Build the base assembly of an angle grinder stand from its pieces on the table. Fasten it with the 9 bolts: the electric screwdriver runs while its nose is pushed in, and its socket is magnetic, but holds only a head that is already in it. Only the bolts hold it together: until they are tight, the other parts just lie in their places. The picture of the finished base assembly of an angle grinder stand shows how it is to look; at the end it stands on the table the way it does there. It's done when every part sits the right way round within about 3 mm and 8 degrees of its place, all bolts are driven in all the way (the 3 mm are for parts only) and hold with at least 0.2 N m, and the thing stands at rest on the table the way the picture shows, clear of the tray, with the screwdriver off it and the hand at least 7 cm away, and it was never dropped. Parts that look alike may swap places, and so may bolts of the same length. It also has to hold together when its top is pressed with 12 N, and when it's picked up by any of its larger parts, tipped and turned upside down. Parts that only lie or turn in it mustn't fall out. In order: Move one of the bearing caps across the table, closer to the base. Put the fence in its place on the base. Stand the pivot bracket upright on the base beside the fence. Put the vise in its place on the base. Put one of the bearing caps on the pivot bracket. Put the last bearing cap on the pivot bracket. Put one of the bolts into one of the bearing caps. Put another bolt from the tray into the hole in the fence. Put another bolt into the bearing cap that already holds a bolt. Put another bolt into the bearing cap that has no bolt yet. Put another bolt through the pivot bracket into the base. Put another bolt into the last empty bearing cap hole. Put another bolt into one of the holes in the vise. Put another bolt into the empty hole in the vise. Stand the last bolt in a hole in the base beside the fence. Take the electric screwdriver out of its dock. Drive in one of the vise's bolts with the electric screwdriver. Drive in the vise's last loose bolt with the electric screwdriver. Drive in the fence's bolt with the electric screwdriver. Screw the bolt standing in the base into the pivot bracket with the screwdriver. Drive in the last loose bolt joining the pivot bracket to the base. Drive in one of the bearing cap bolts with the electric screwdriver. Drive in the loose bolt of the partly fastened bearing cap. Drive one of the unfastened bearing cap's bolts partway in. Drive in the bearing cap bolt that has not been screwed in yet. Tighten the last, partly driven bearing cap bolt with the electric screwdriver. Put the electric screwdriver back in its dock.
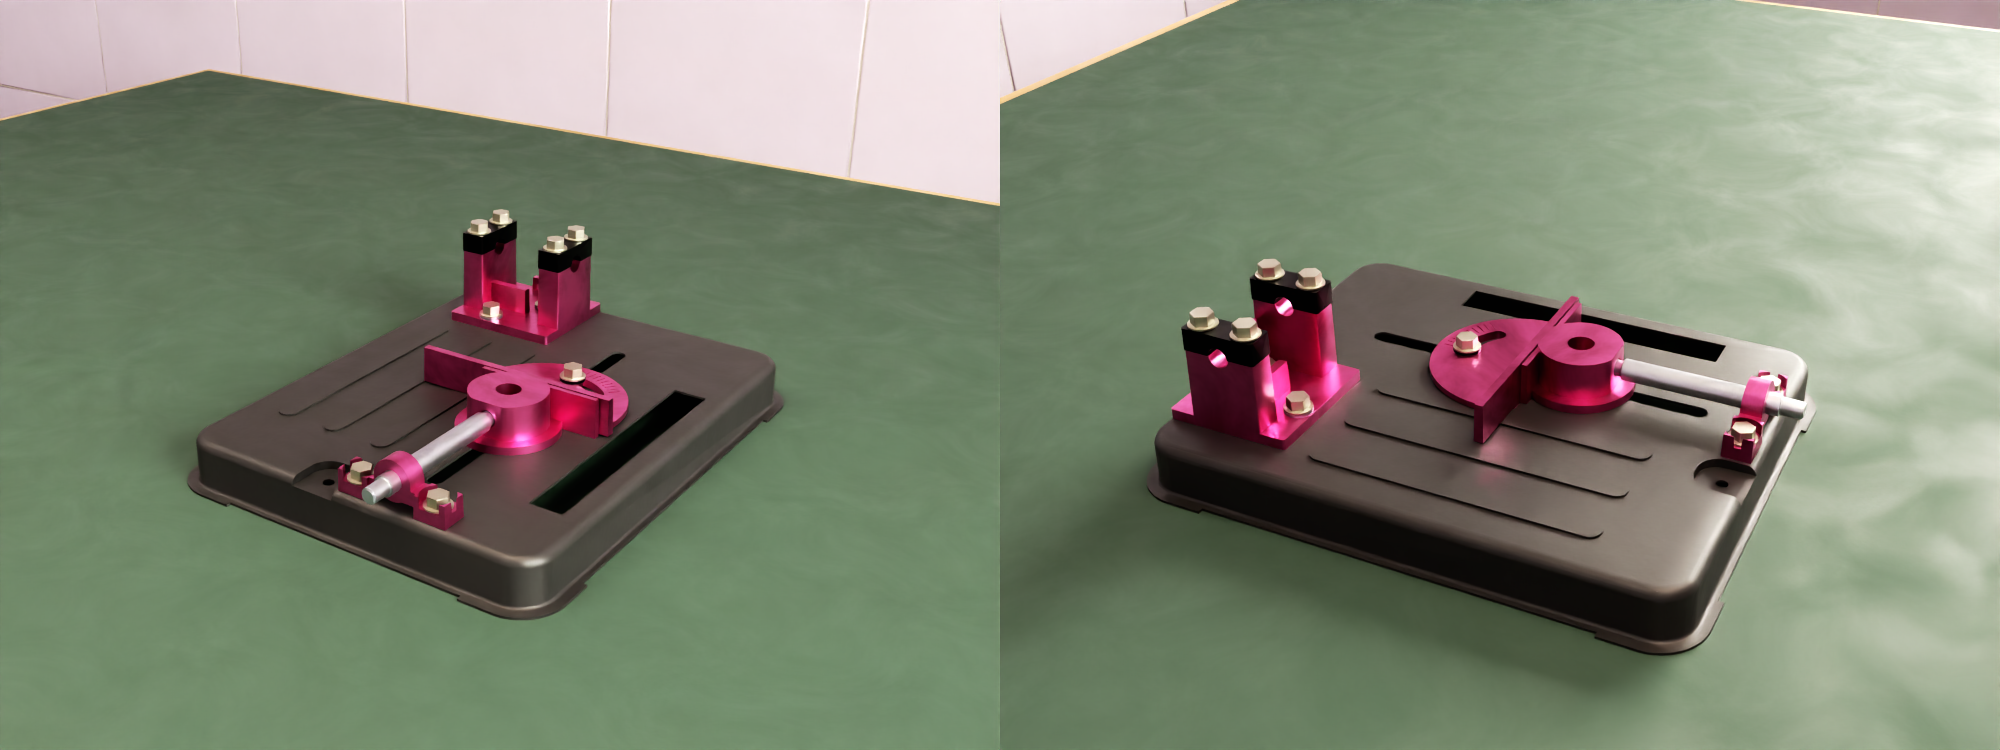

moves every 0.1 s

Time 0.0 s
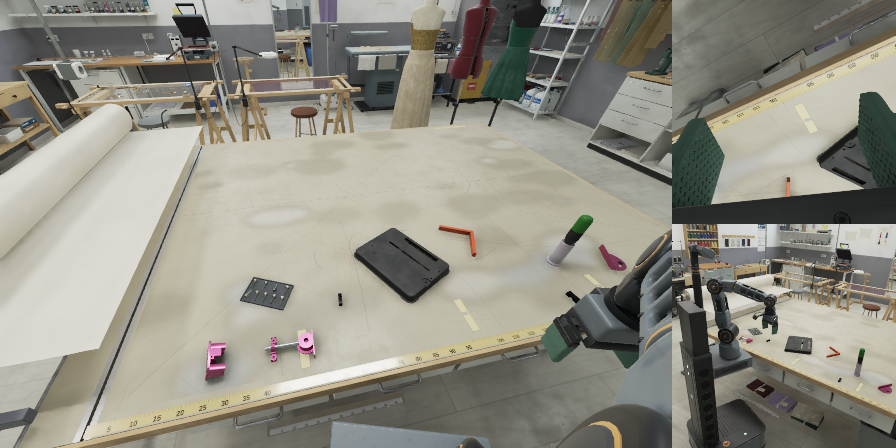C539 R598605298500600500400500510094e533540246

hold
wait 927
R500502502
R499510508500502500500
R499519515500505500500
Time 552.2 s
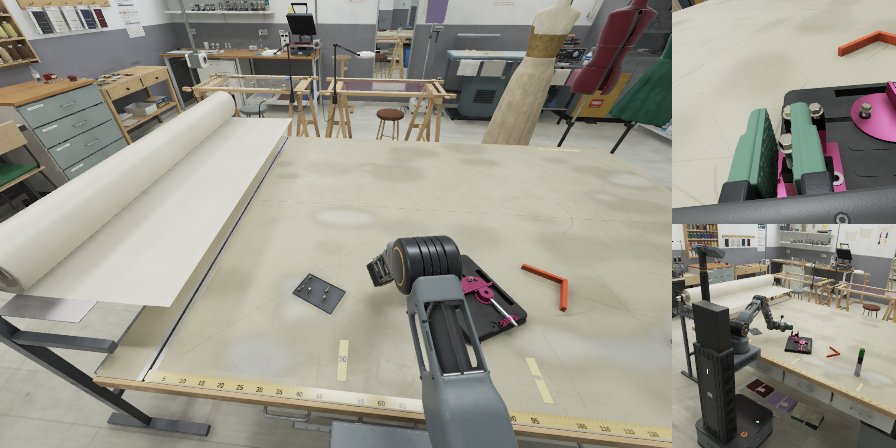C539 R580655400591504542542495409013e539586328

hold
R499501500
R500501499
R500501499
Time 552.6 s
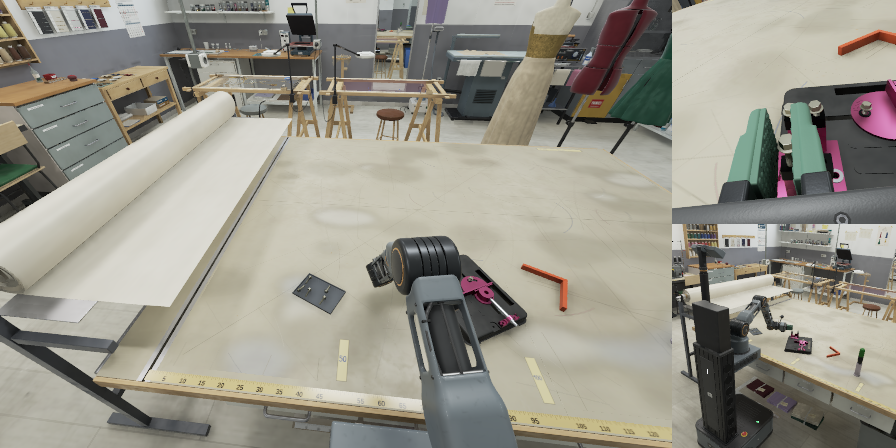C539 R580656400591504542542495409013e539587328

R501501499
R501501500
R500501501500500499500
R500501501
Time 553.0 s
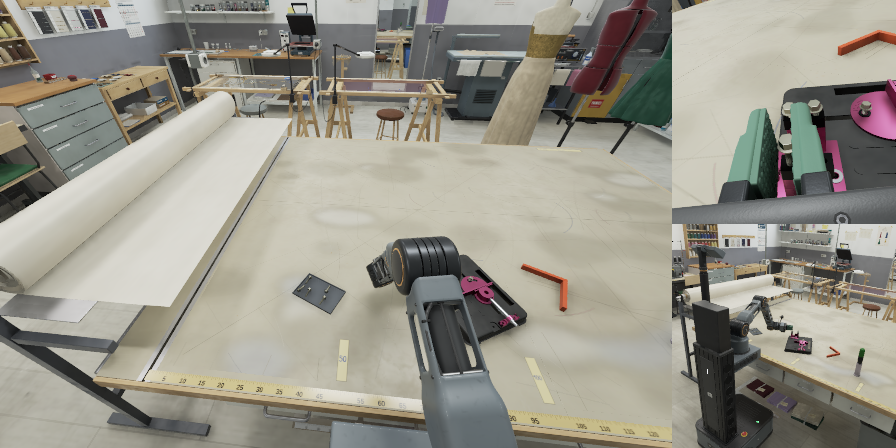C539 R580656400591503542542495409013e539587328

hold
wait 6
R500501500
R500503500
R500505500
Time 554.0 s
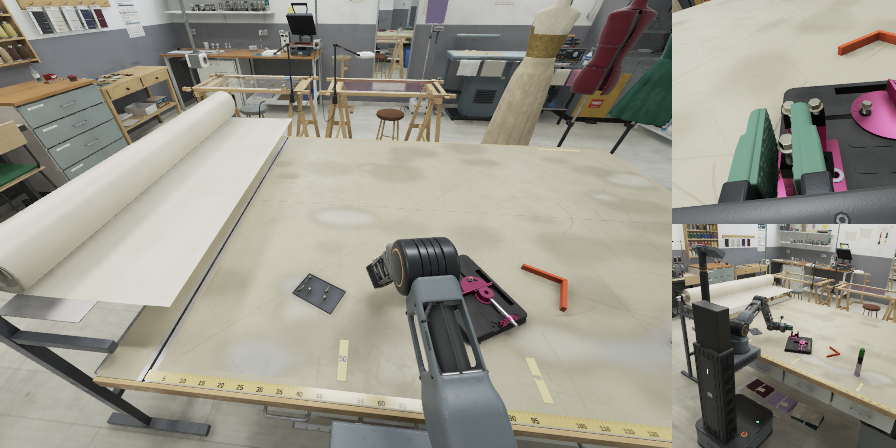C539 R580657400591503542542495409013e539588328

R500505500
R500504500
hold
R500501499
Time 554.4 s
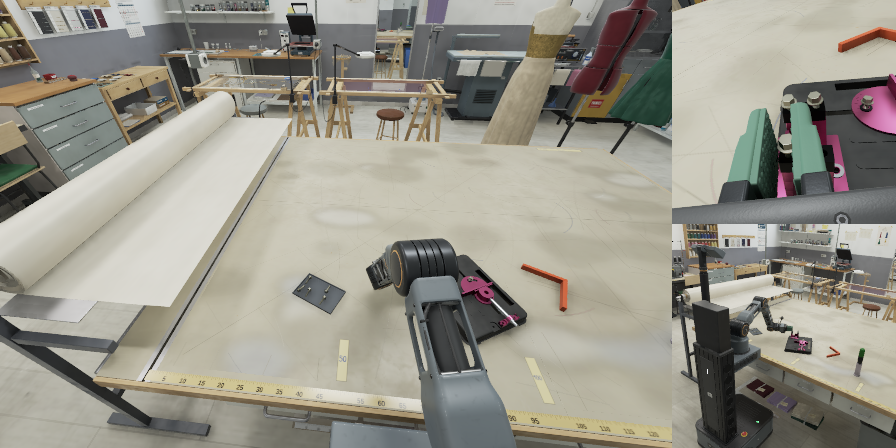C539 R580659400591503542542495409013e539589329

hold
R500500500
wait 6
R500500500500500500514
R500500500500500500510
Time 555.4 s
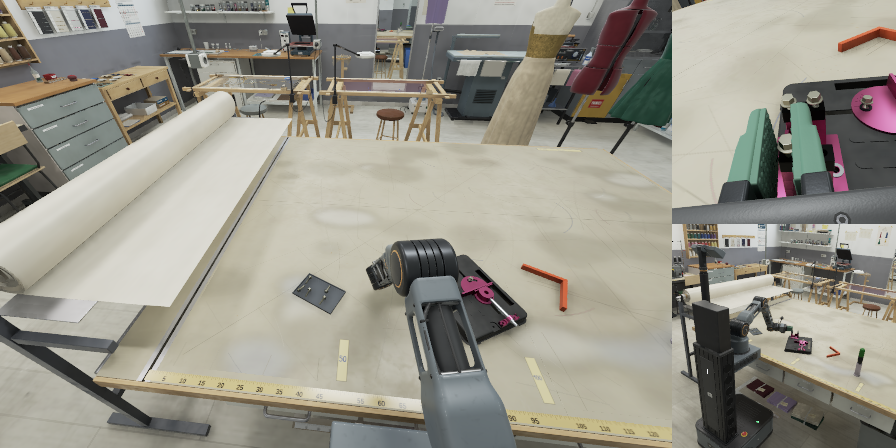C539 R580659400591503542542495409013e539589329

hold
hold
hold
hold
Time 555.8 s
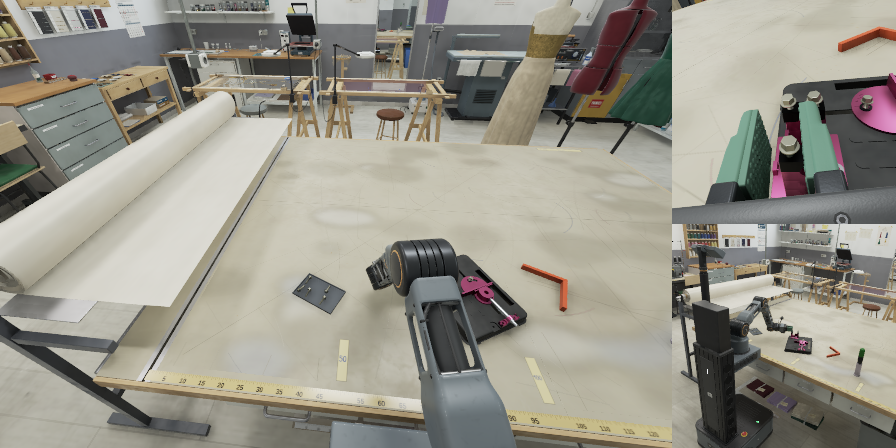C539 R580659400591503542542495409023e539589329

R498499499
R491497496
R487496495
R491498497
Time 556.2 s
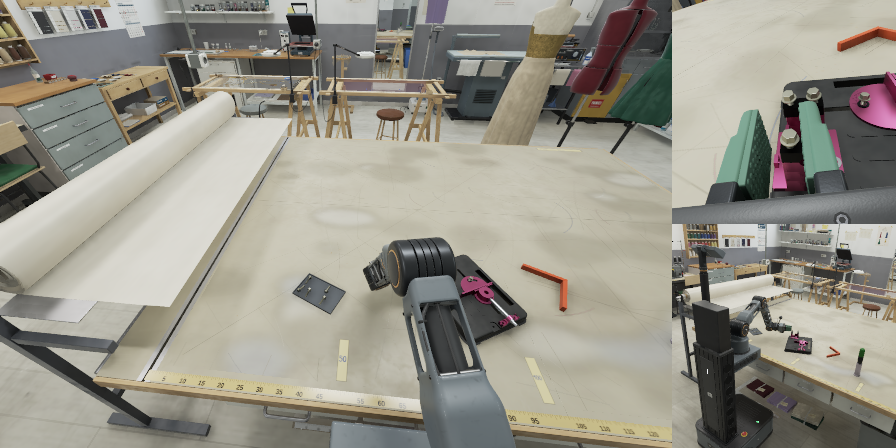C539 R577658399591503542542495409023e537588328

hold
hold
hold
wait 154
R500500500500500500496
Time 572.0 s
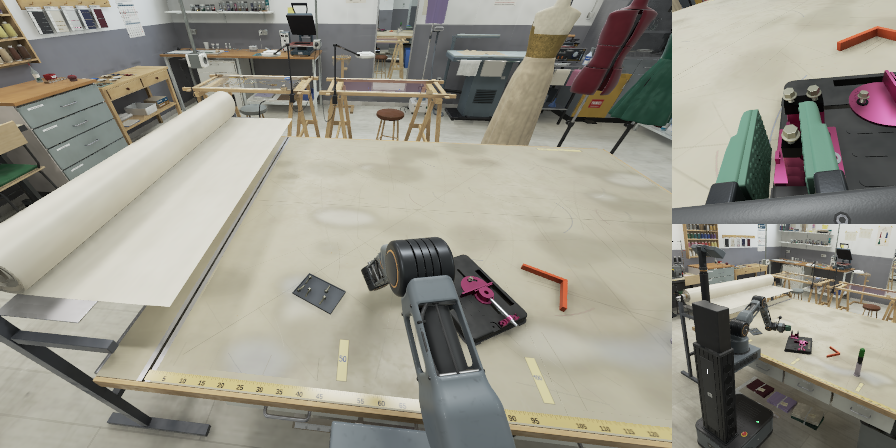C539 R576658399591503542542495409023e536588328

R491500498500499501500
R479501496499497503500
R464503495498495504506
R454506494498494505500
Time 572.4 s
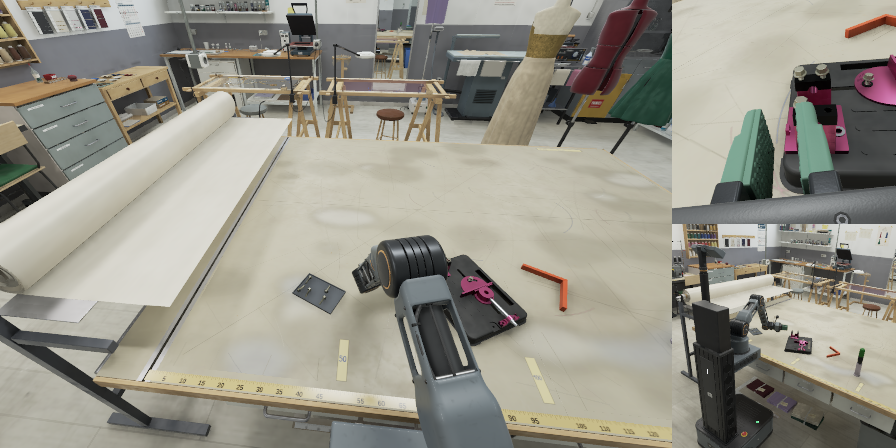C539 R565659398588508546547495412019e532586327

R446507493498494506500
R445505493498493507500
R446505493497493507500
R446505493497493507500
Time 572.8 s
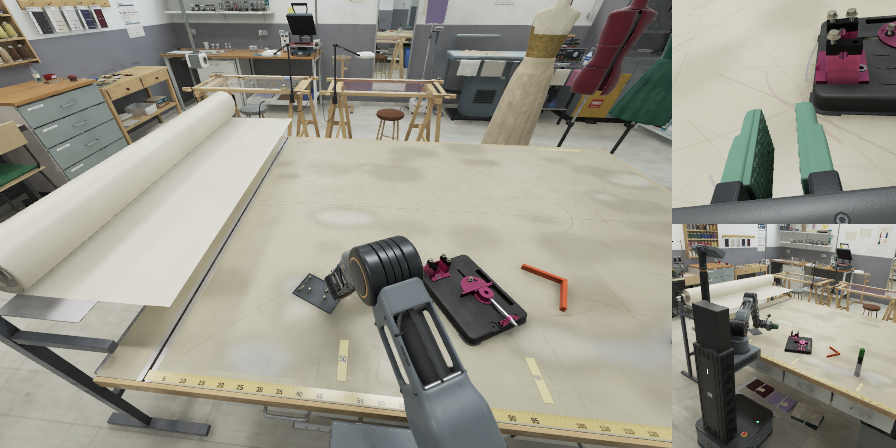C539 R542661394582518554556497417019e520583322

R444506493498493507500
R443506493498493507500
R443506493497493506500
R444505492497493506500
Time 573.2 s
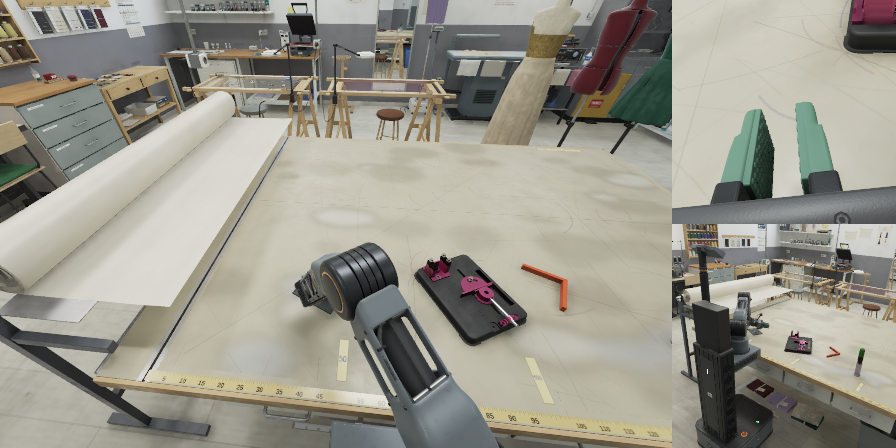C539 R519664391574527561564500423019e509583317

R446505492498493507500
R445505492498493507500
R445506493497493507500
R444508493497492507500
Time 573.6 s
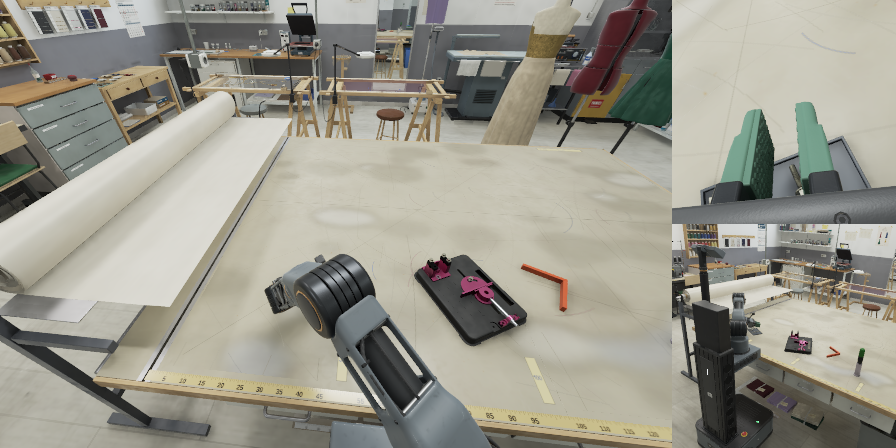C539 R495666388564536567571504430019e500584312

R445508493498492506500
R446507494498493506500
R456509495498495505500
R470513497499496504500
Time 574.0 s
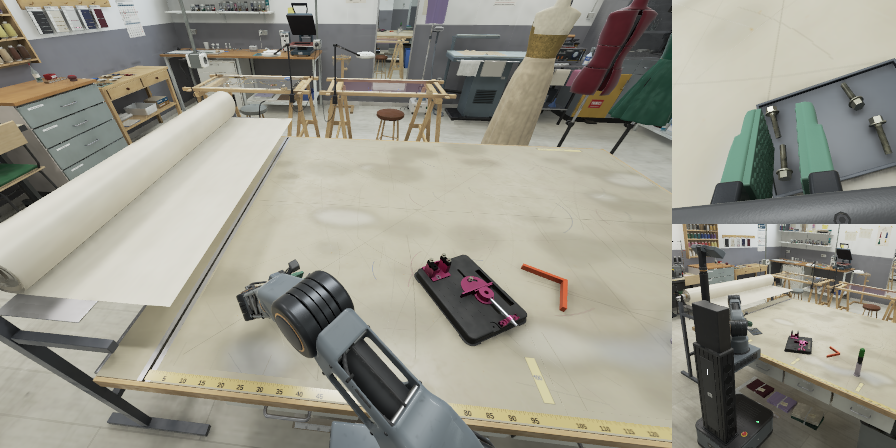C539 R475670386556542572576508436019e492590307

R485512498
hold
hold
hold
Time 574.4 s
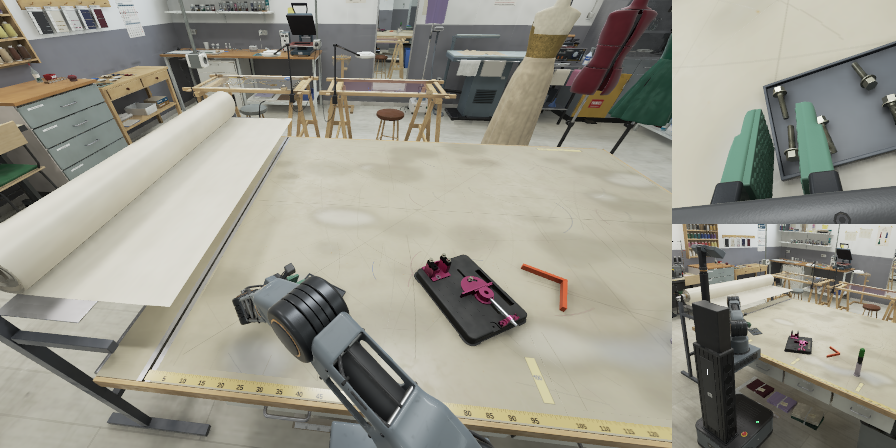C539 R473672386554543572577509437019e491592307

hold
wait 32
R500505502
R501513504
R501517504
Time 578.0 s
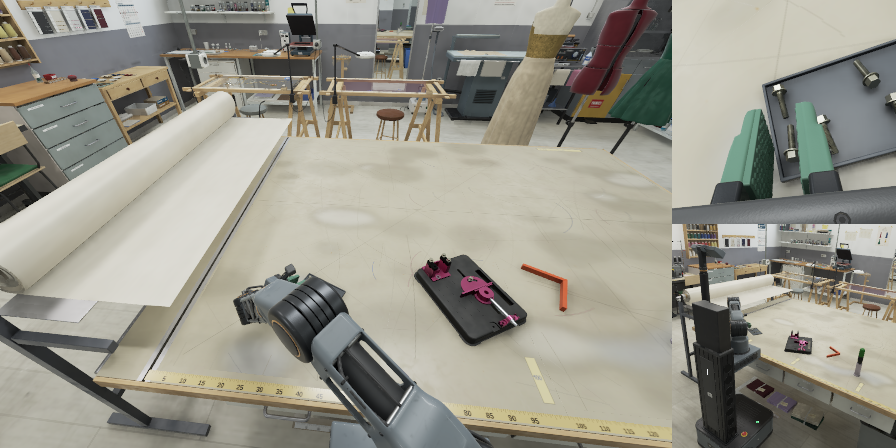C539 R473674386554543572577509437019e490595308

R500515502
R500509500
hold
hold
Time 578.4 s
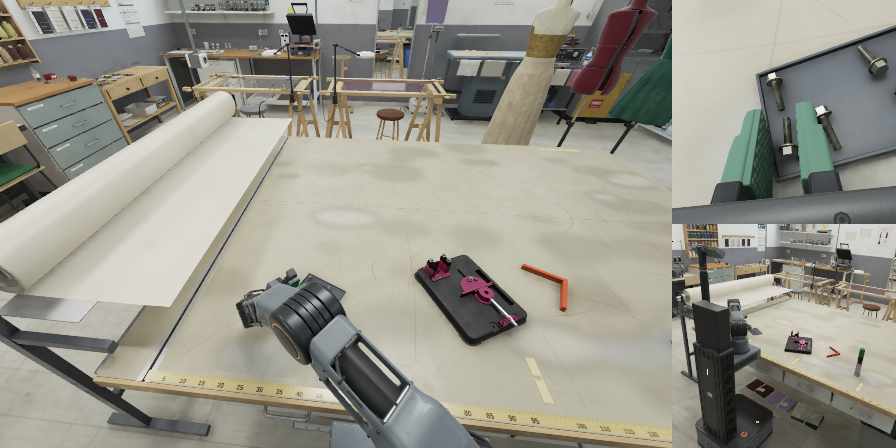C539 R473679387554543572577509437019e490598308

hold
R500500500
hold
hold
hold
R500500500499500500488
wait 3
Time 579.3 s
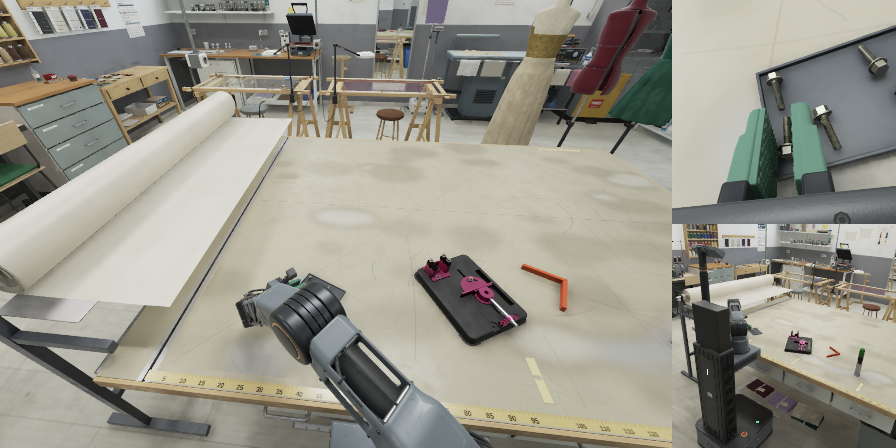C539 R473679387554544572577509437014e490598308

hold
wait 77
R500494500
R500486500
R500473500
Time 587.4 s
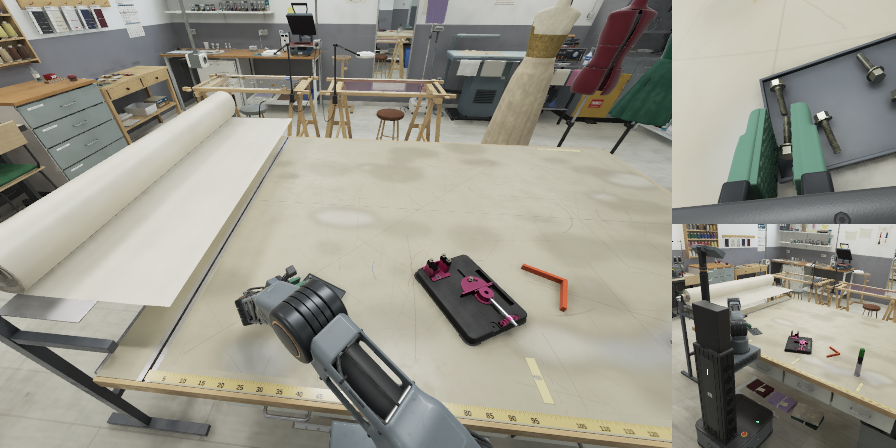C539 R473675387554544572577509437013e490596308

R501463500
R506455499500503503500
R514452499500505505500
R525457500500509509500
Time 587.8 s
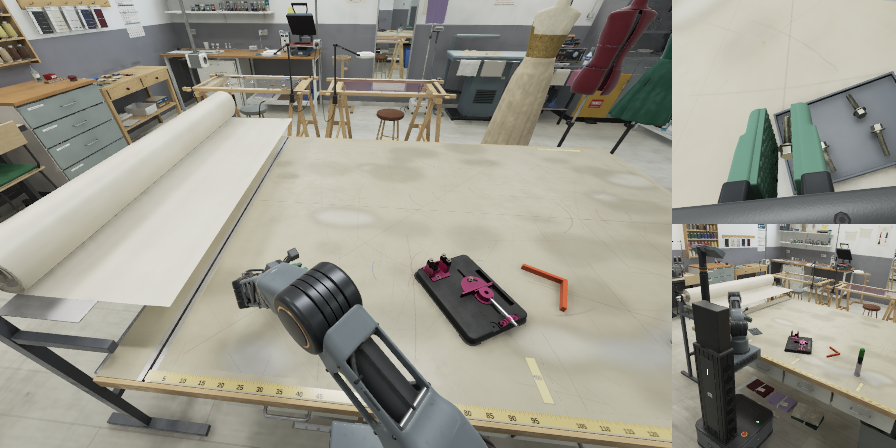C539 R476656386555546570574512434013e495582305

R534464501499512513500
R539473502499513515500
R539479503499513514500
R540484502499513514500
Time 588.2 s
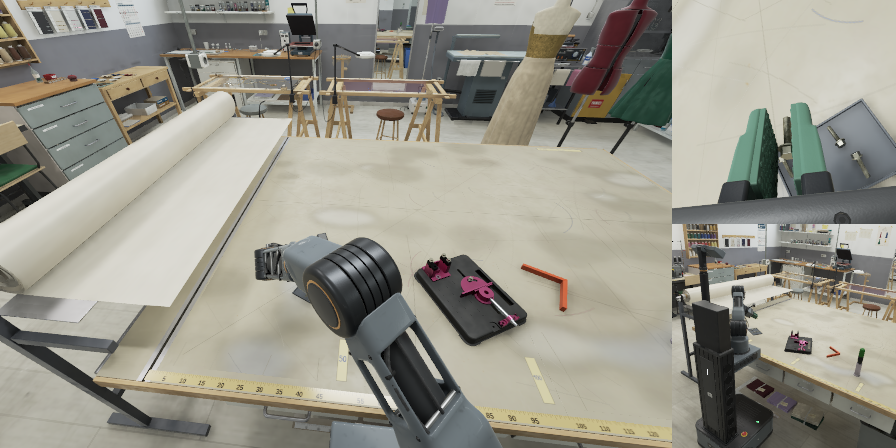C539 R492646387556559559556525421013e506568304

R540486501499513514500
R541488500499513515500
R540491500499513515500
R540492500499513515500
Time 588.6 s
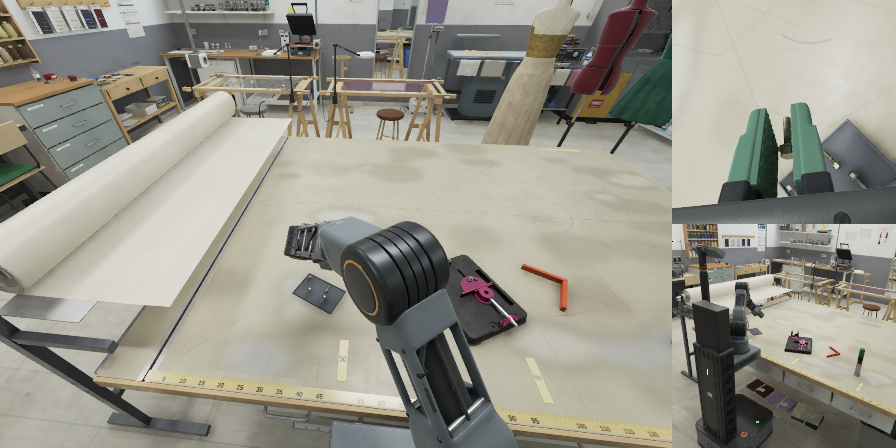C539 R509641387552571548534534413013e517560302

R539493501499513514500
R539494501499513514500
R539494501499513515500
R539495500499513515500
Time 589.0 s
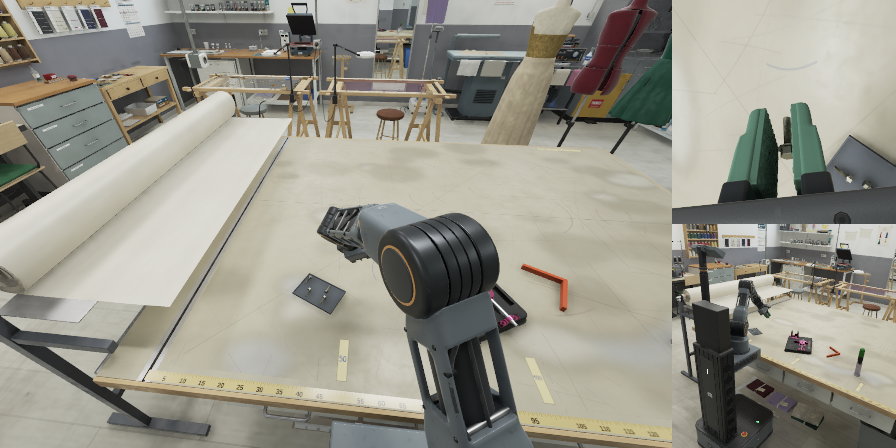C539 R526639387543582538509538408013e528555300

R538496501499513514500
R538498501499513514500
R537499502499513514500
R537499501499513515500
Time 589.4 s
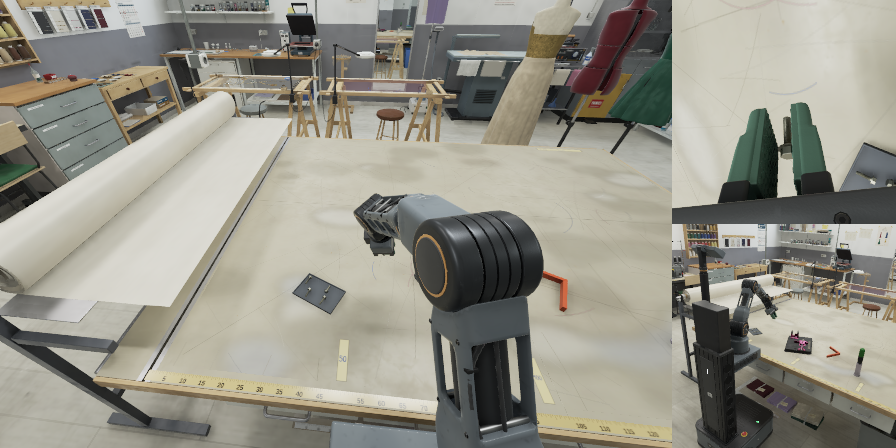C539 R541638388532590530484536408013e537552300

R537500502499513515500
R537501501499512514500
R538503501499512514500
R538505501499513514500
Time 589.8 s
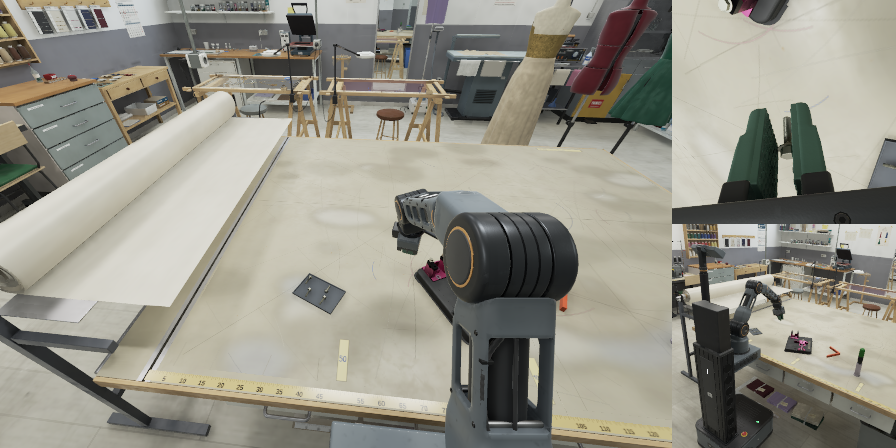C539 R555638388519595525463530412013e545552300

R536507502499513515500
R536508503499513515500
R537508503500513515500
R537511503499513514500
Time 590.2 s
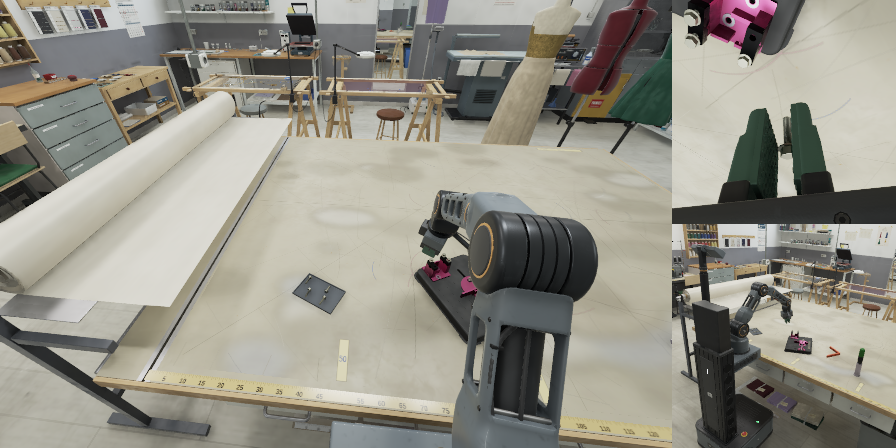C539 R572642389500598522439517422013e554555304

R536514503499513514500
R536522503499513514500
R535529502500512514500
R524540501500508510500
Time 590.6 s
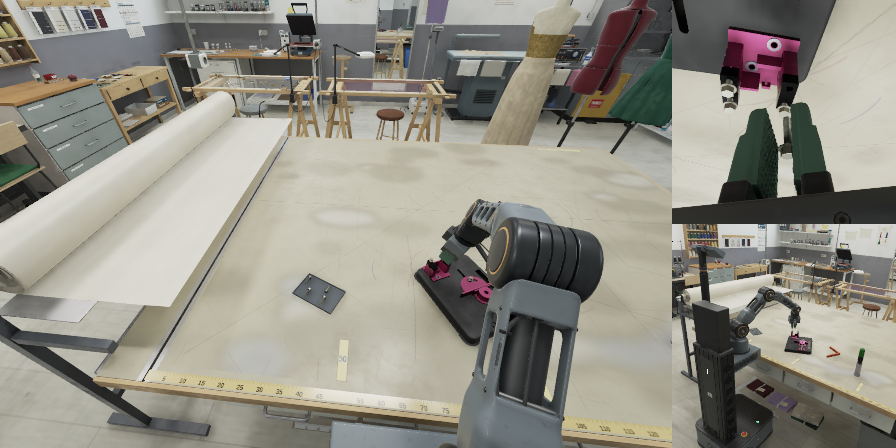C539 R585650390486597521426504433013e565563309

R512547500500504505500
R503543500500502501500
R501533499
R501519499
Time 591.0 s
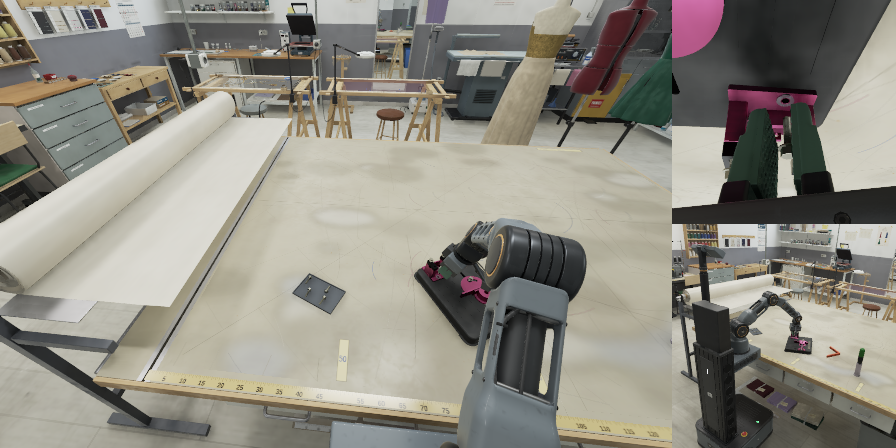C539 R589669390482596522423500436013e570572315

hold
R500500500
hold
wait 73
R500502500
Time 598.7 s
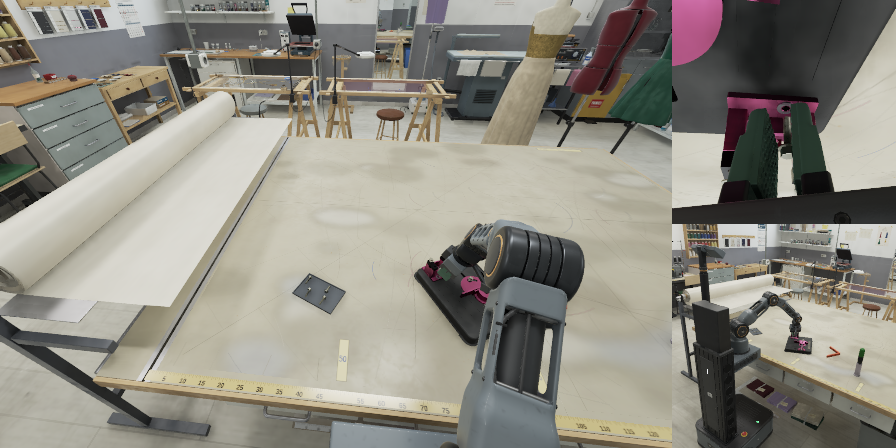C539 R589669390482596522423501436013e570572315

R500504500
hold
R500502500501500500500
R499501499
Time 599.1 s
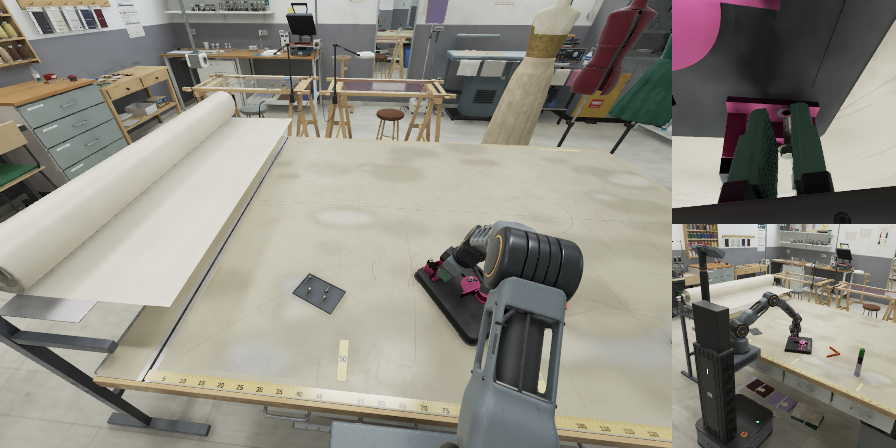C539 R589670390482596522423501436013e570573316

hold
R500500500
R501501500
R501501501
R501501501
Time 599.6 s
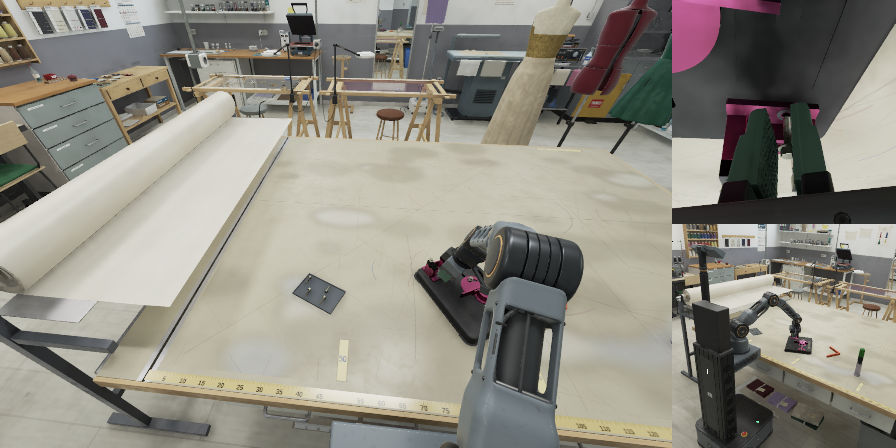C539 R589671390482596523423501436013e571573316

R499501501
hold
R499501500
R500501499
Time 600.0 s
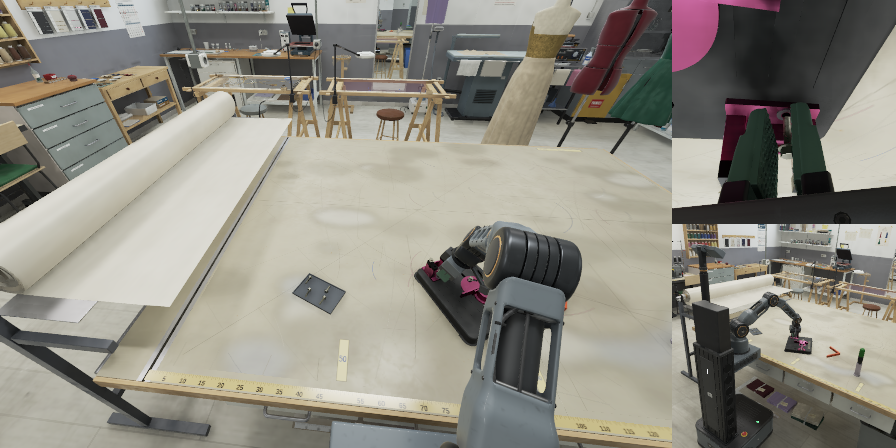C539 R589671390482596523423501436013e570573316

R500501498
R501500499
R501501500
R501501501
